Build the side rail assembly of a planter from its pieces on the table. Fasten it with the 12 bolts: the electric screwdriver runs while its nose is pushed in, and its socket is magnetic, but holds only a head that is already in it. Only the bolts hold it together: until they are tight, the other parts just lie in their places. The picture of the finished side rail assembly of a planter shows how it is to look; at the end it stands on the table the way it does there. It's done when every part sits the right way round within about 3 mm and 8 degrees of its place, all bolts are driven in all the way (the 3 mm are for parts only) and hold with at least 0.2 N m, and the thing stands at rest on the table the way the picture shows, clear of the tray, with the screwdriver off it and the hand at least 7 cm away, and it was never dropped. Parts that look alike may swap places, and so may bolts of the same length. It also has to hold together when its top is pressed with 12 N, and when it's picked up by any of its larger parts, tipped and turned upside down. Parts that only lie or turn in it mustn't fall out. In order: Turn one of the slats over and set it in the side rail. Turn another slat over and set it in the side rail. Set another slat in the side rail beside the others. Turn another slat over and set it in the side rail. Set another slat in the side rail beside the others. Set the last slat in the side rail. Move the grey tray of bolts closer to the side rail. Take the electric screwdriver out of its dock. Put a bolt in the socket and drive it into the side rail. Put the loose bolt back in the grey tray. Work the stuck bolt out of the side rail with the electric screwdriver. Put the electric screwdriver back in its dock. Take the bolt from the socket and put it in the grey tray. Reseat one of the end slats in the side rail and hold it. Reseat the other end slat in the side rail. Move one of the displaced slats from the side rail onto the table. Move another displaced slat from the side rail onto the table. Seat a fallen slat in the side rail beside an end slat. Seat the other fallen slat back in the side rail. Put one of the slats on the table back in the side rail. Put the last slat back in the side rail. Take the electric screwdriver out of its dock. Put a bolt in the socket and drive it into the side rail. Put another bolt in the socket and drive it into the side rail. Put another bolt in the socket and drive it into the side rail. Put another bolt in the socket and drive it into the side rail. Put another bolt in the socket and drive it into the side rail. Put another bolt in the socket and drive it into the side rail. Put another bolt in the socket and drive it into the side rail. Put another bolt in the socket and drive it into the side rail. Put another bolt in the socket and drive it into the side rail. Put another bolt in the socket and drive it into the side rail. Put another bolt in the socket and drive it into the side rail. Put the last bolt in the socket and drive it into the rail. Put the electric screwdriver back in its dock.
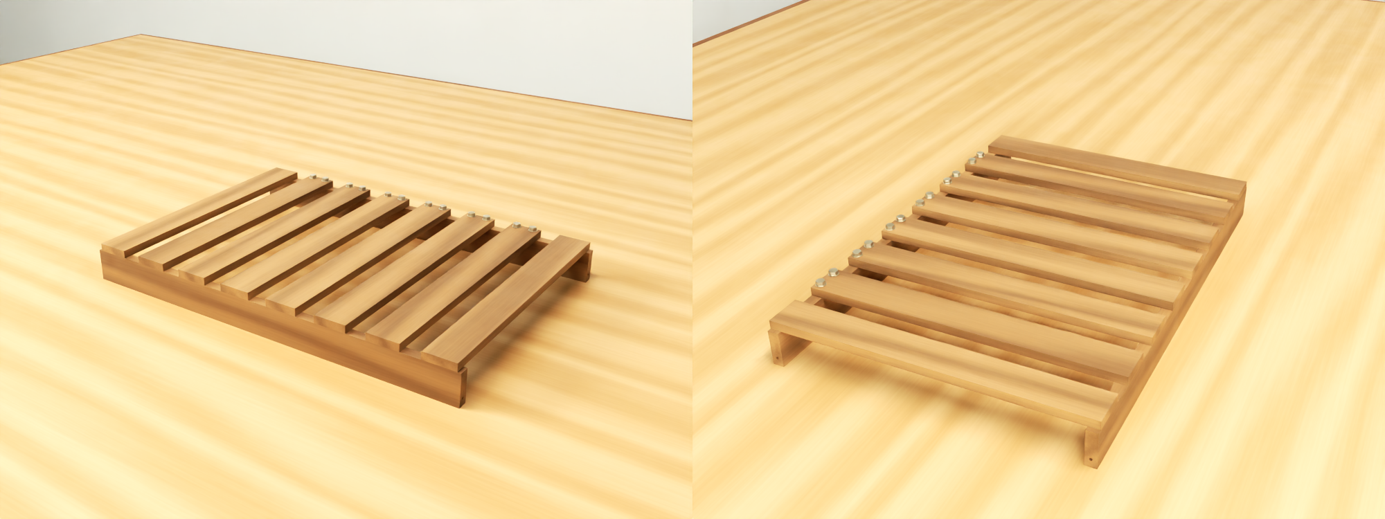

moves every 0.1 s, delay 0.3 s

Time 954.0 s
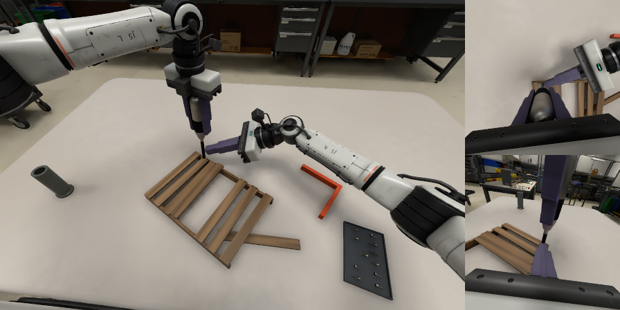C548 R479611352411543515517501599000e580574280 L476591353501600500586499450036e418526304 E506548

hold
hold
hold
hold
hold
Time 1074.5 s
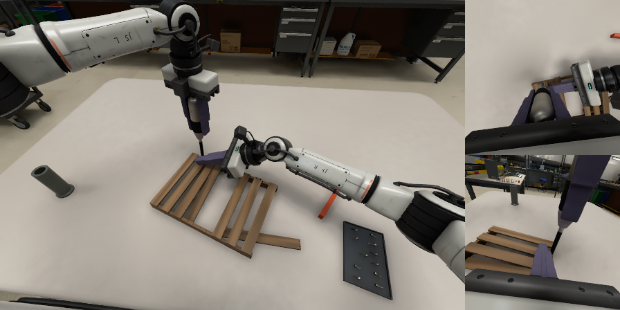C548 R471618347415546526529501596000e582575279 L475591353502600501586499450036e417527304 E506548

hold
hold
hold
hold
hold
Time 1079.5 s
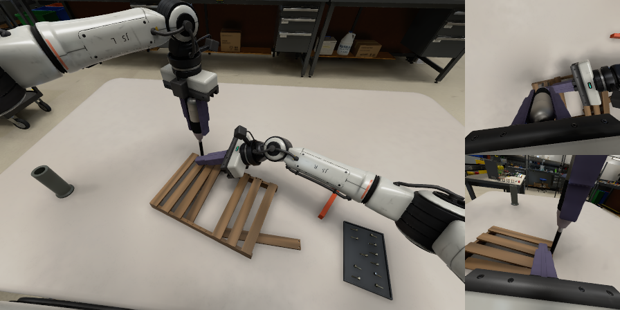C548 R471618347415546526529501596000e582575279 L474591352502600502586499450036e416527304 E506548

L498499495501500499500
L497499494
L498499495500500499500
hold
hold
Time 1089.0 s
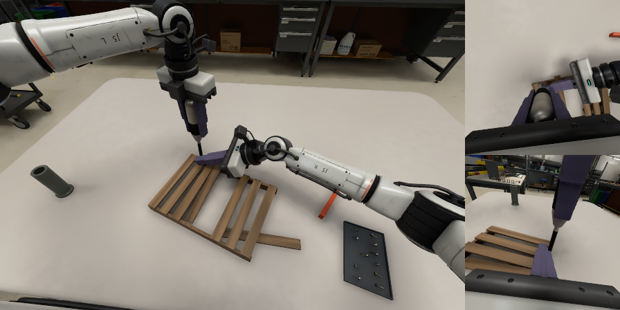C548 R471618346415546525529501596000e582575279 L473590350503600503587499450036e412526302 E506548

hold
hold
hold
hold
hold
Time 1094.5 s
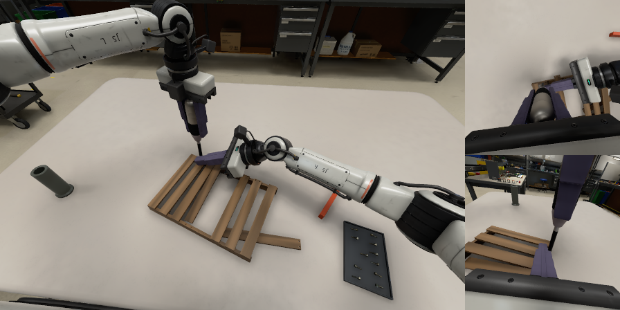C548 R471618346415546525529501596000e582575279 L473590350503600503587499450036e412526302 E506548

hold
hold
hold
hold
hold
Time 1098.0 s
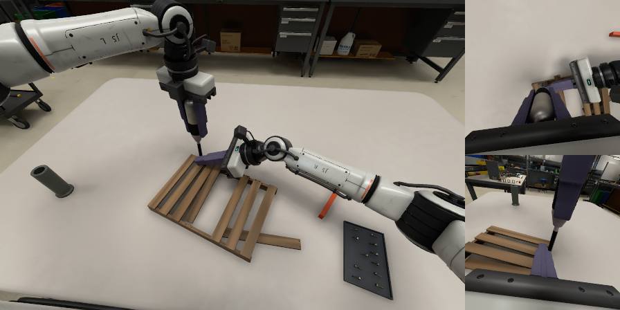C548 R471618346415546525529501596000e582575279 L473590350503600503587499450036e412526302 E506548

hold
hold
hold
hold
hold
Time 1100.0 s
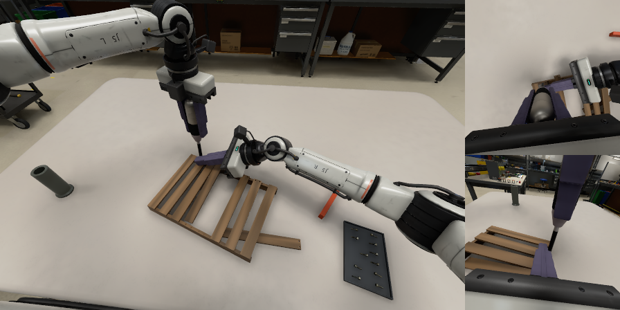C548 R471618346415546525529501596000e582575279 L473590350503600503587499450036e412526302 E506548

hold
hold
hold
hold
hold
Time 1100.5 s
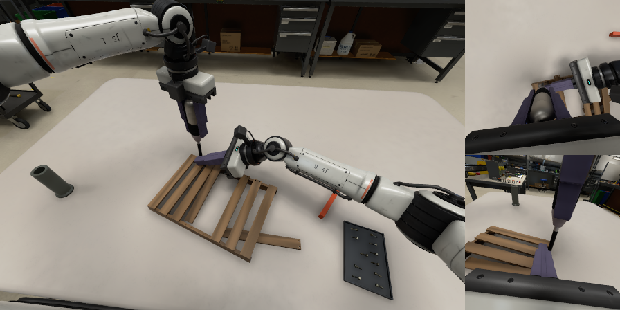C548 R471618346415546525529501596000e582575279 L473590350503600503587499450036e412526302 E506548

hold
hold
hold
hold
hold
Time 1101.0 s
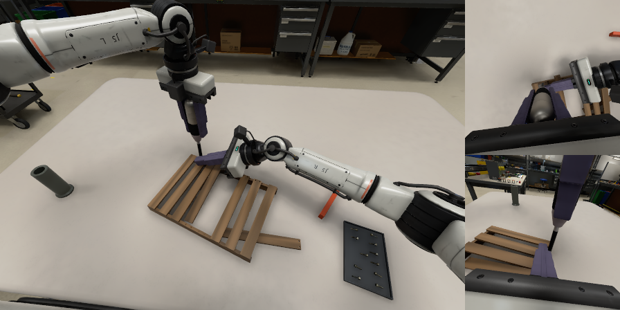C548 R471618346415546525529501596000e582575279 L473590350503600503587499450036e412526302 E506548

hold
hold
hold
hold
hold
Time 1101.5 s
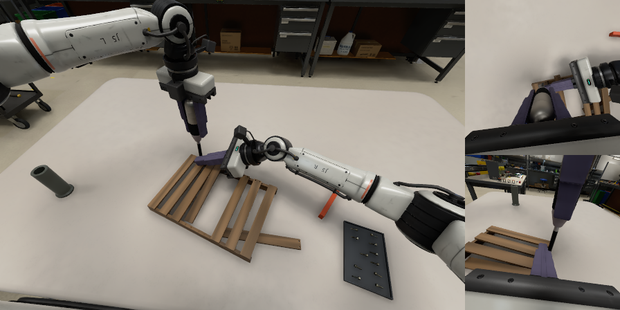C548 R471618346415546525529501596000e582575279 L473590350503600503587499450036e412526302 E506548

hold
hold
hold
hold
hold
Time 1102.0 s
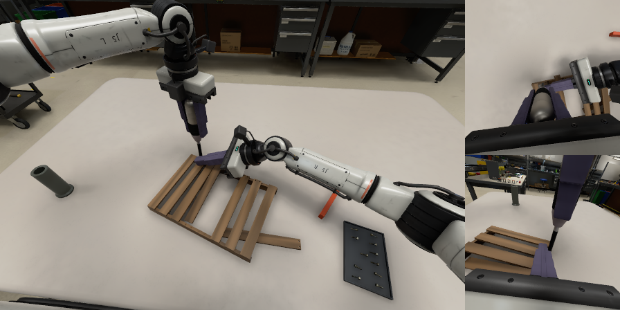C548 R471618346415546525529501596000e582575279 L473590350503600503587499450036e412526302 E506548

hold
hold
hold
hold
hold
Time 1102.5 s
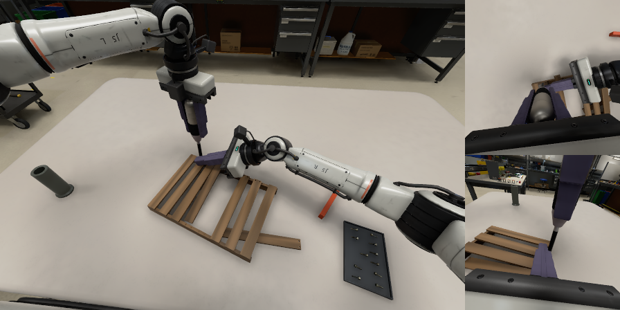C548 R471618346415546525529501596000e582575279 L473590350503600503587499450036e412526302 E506548

hold
hold
hold
hold
hold
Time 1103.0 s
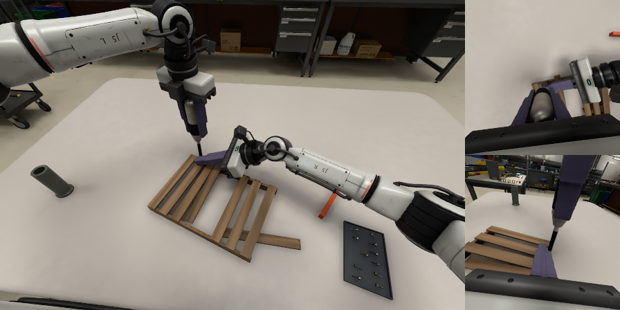C548 R471618346415546525529501596000e582575279 L473590350503600503587499450036e412526302 E506548

hold
hold
hold
hold
hold
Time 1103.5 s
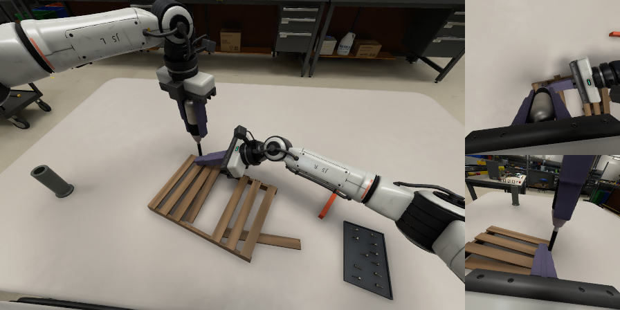C548 R471618346415546525529501596000e582575279 L473590350503600503587499450036e412526302 E506548

hold
hold
hold
hold
hold
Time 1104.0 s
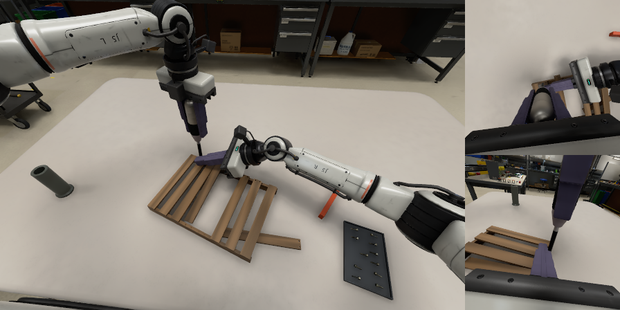C548 R471618346415546525529501596000e582575279 L473590350503600503587499450036e412526302 E506548

hold
hold
hold
hold
hold
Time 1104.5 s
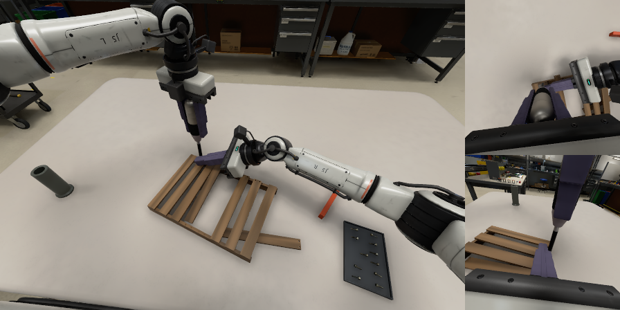C548 R471618346415546525529501596000e582575279 L473590350503600503587499450036e412526302 E506548

hold
hold
hold
hold
hold
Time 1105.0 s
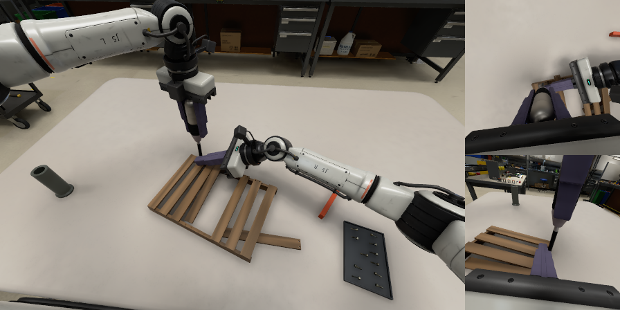C548 R471618346415546525529501596000e582575279 L473590350503600503587499450036e412526302 E506548

hold
hold
hold
hold
hold
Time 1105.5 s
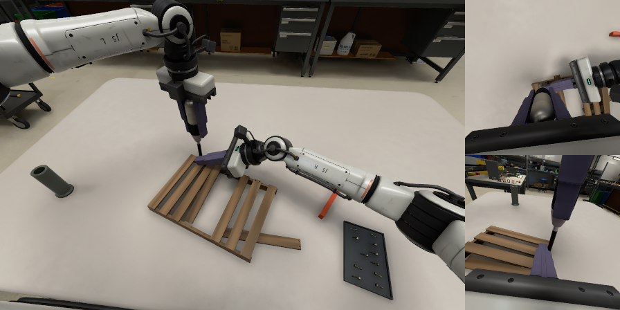C548 R471618346415546525529501596000e582575279 L473590350503600503587499450036e412526302 E506548

hold
hold
hold
hold
hold
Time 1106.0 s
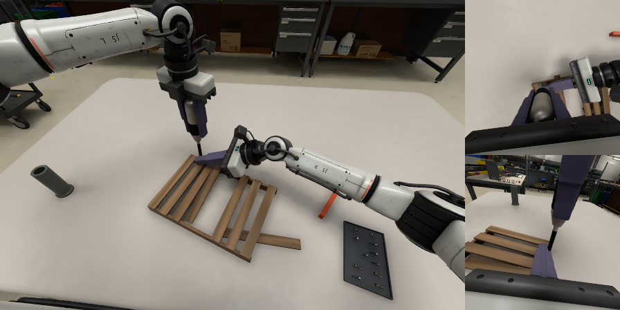C548 R471618346415546525529501596000e582575279 L473590350503600503586499450036e412526302 E506548

hold
hold
hold
hold
hold
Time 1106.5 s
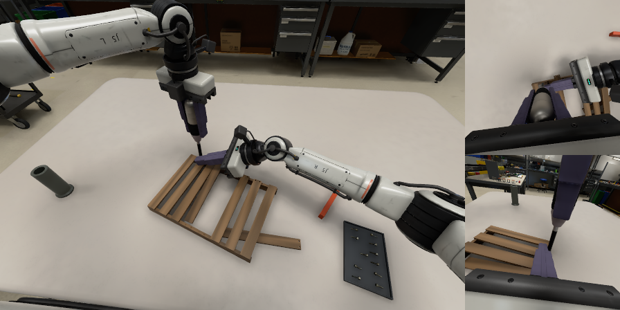C548 R471618346415546525529501596000e582575279 L473590350503600503587499450036e412526302 E506548

hold
hold
hold
hold
hold
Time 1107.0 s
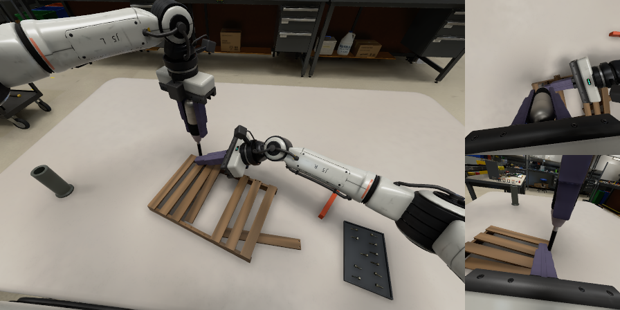C548 R471618346415546525529501596000e582575279 L473590350503600503586499450036e412526302 E506548

hold
hold
hold
hold
hold
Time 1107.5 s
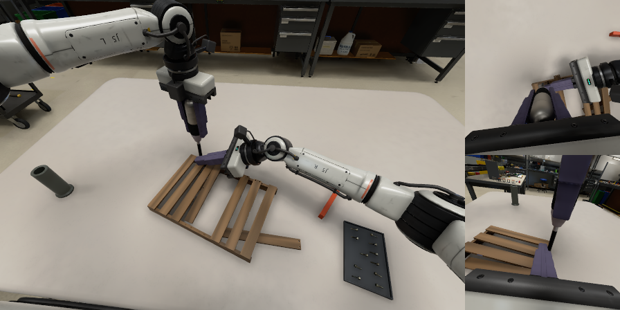C548 R471618346415546525529501596000e582575279 L473590350503600503587499450036e412526302 E506548

hold
hold
hold
hold
hold
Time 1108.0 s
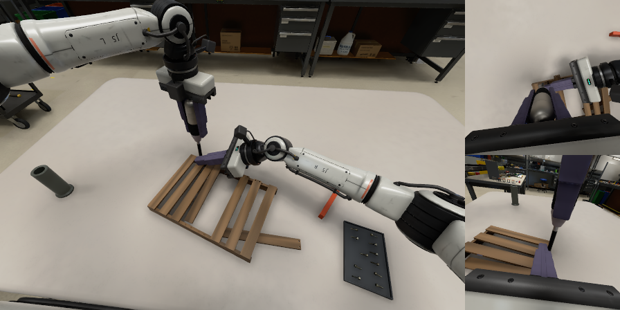C548 R471618346415546525529501596000e582575279 L473590350503600503587499450036e412526302 E506548

hold
hold
hold
hold
hold
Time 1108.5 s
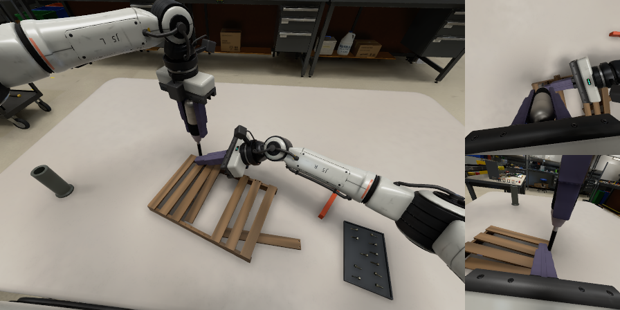C548 R471618346415546525529501596000e582575279 L473590350503600503587499450036e412526302 E506548

hold
hold
hold
hold
hold
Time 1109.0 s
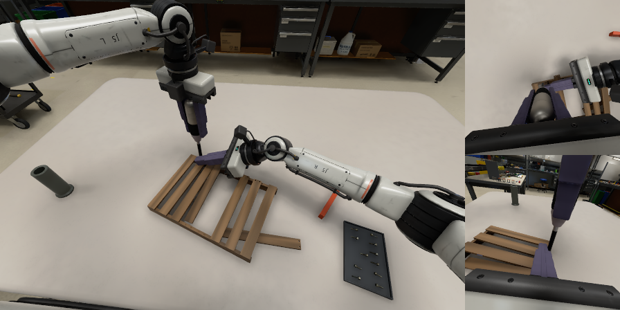C548 R471618346415546525529501596000e582575279 L473590350503600503587499450036e412526302 E506548

hold
hold
hold
hold
hold
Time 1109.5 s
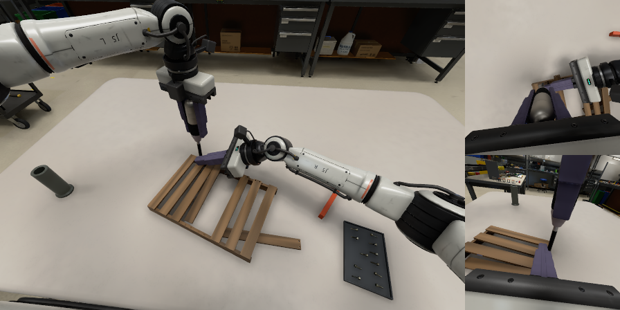C548 R471618346415546525529501596000e582575279 L473590350503600503586499450036e412526302 E506548

hold
hold
hold
hold
hold
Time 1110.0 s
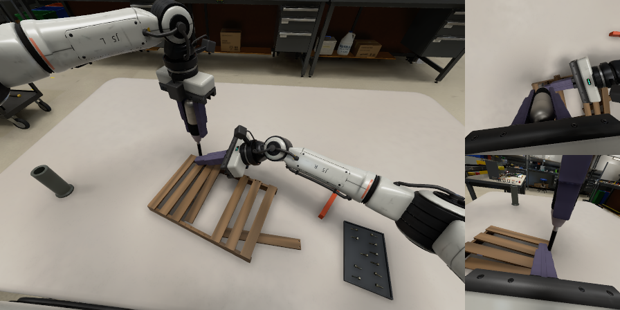C548 R471618346415546525529501596000e582575279 L473590350503600503587499450036e412526302 E506548

hold
hold
hold
hold
hold
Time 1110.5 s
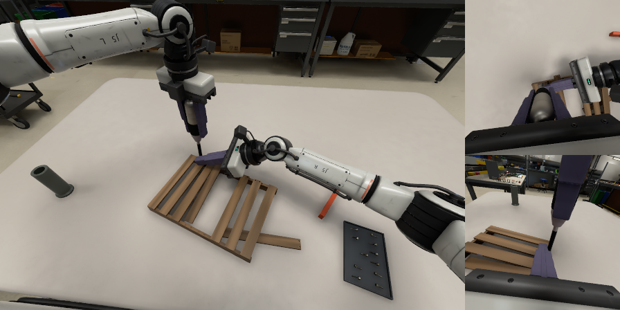C548 R471618346415546525529501596000e582575279 L473590350503600503586499450036e412526302 E506548

hold
hold
hold
hold
hold
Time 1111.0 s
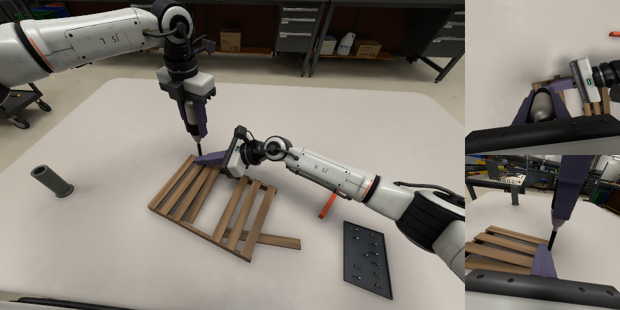C548 R471618346415546525529501596000e582575279 L473590350503600503587499450036e412526302 E506548

hold
hold
hold
hold
hold
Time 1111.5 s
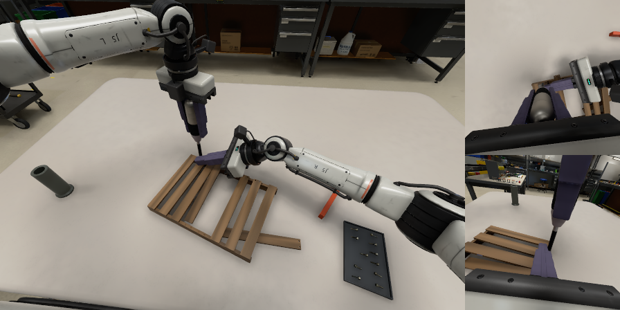C548 R471618346415546525529501596000e582575279 L473590350503600503587499450036e412526302 E506548

hold
hold
hold
hold
hold
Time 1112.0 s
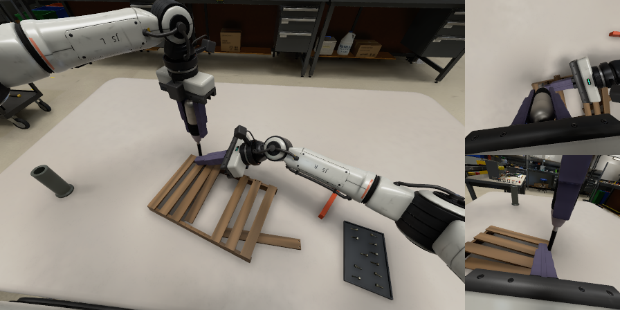C548 R471618346415546525529501596000e582575279 L473590350503600503587499450036e412526302 E506548

hold
hold
hold
hold
hold
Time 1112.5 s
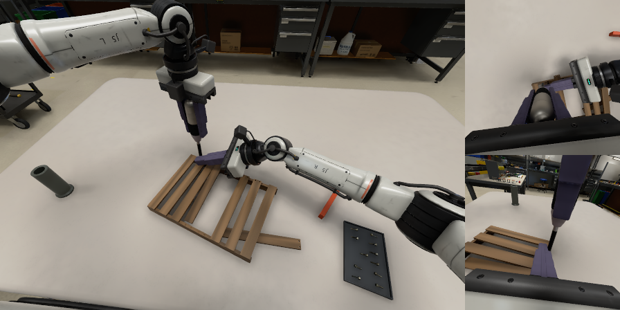C548 R471618346415546525529501596000e582575279 L473590350503600503587499450036e412526302 E506548

hold
hold
hold
hold
hold
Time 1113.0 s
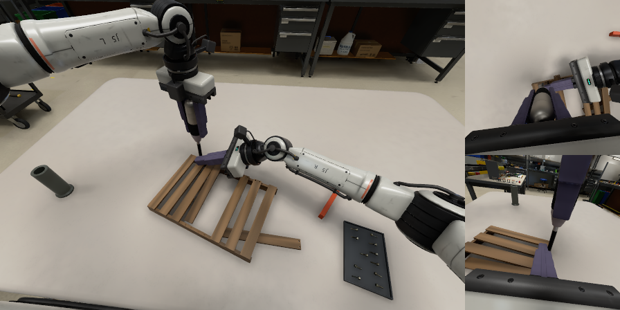C548 R471618346415546525529501596000e582575279 L473590350503600503587499450036e412526302 E506548

hold
hold
hold
hold
hold
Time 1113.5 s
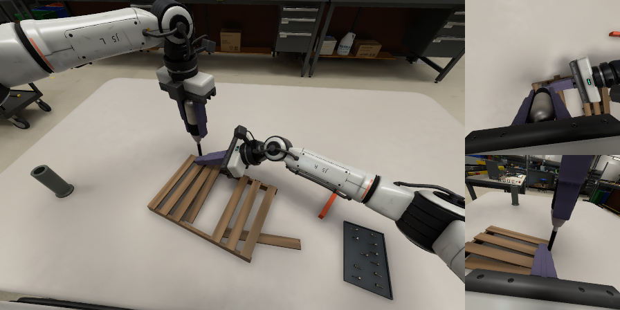C548 R471618346415546525529501596000e582575279 L473590350503600503587499450036e412526302 E506548

hold
hold
hold
hold
hold
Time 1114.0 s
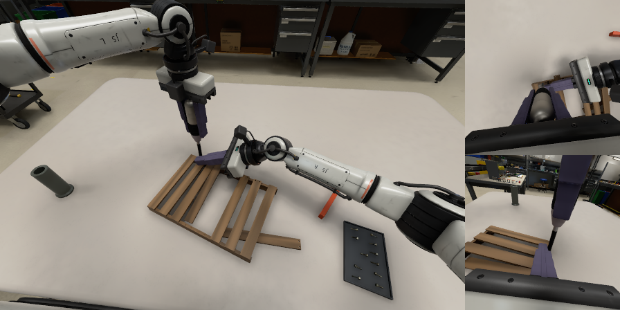C548 R471618346415546525529501596000e582575279 L473590350503600503587499450036e412526302 E506548

hold
hold
hold
hold
hold
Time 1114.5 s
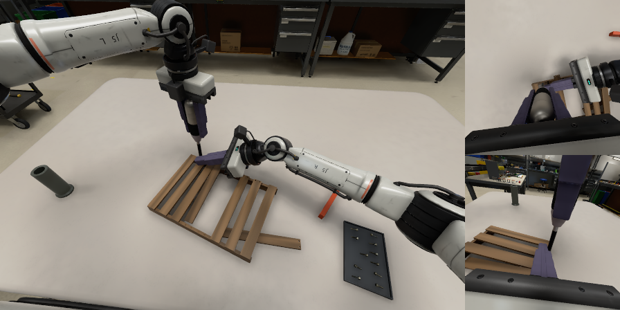C548 R471618346415546525529501596000e582575279 L473590350503600503587499450036e412526302 E506548

hold
hold
hold
hold
hold
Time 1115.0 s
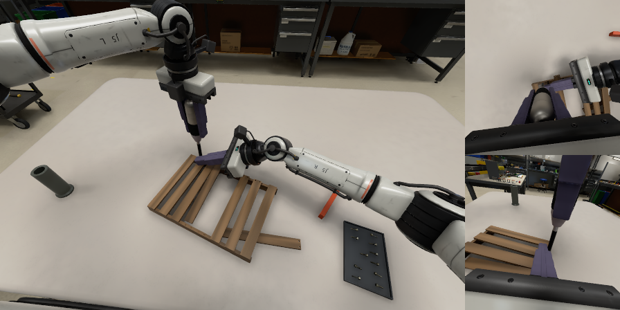C548 R471618346415546525529501596000e582575279 L473590350503600503587499450036e412526302 E506548

hold
hold
hold
hold
hold
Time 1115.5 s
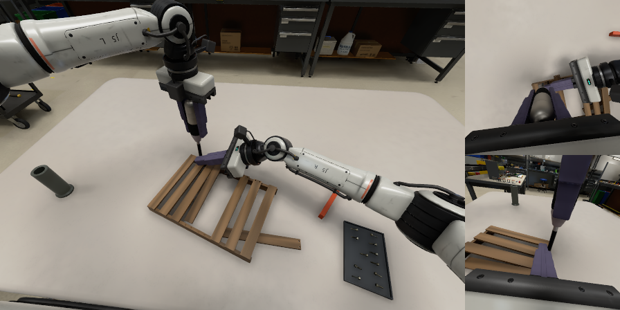C548 R471618346415546525529501596000e582575279 L473590350503600503587499450036e412526302 E506548

hold
hold
hold
hold
hold
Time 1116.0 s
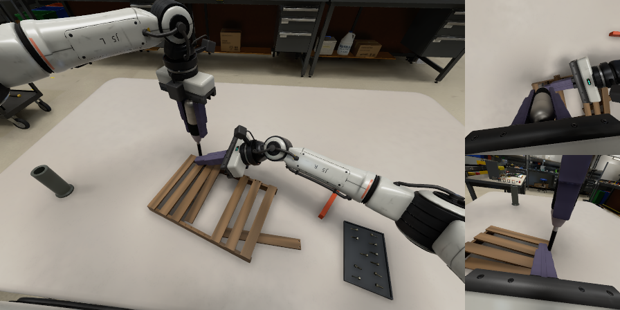C548 R471618346415546525529501596000e582575279 L473590350503600503587499450036e412526302 E506548

hold
hold
hold
hold
hold
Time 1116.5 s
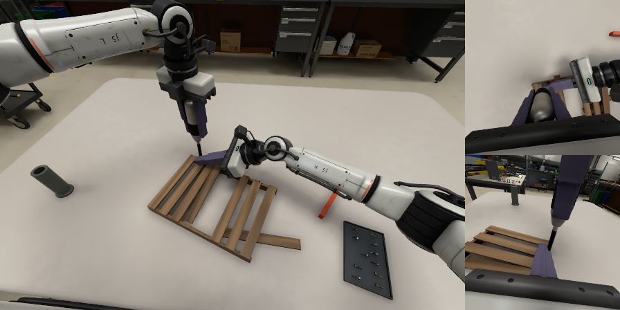C548 R471618346415546525529501596000e582575279 L473590350503600503587499450036e412526302 E506548

hold
hold
hold
hold
hold
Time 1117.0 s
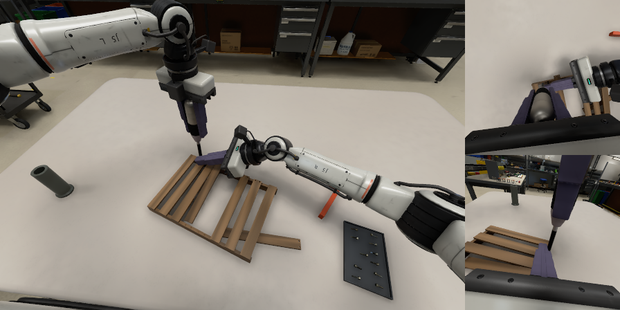C548 R471618346415546525529501596000e582575279 L473590350503600503586499450036e412526302 E506548

hold
hold
hold
hold
hold
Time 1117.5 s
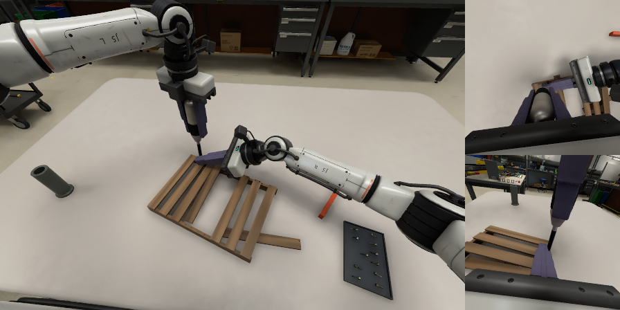C548 R471618346415546525529501596000e582575279 L473590350503600503587499450036e412526302 E506548

hold
hold
hold
hold
hold
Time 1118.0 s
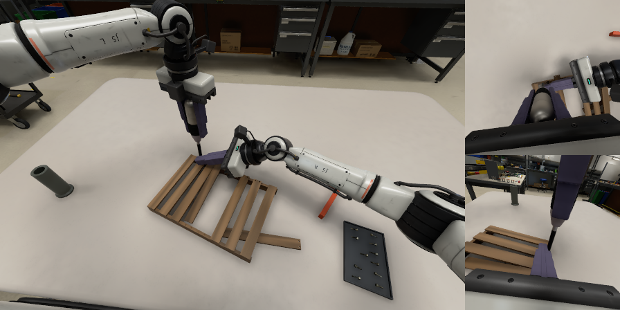C548 R471618346415546525529501596000e582575279 L473590350503600503587499450036e412526302 E506548

hold
hold
hold
hold
hold
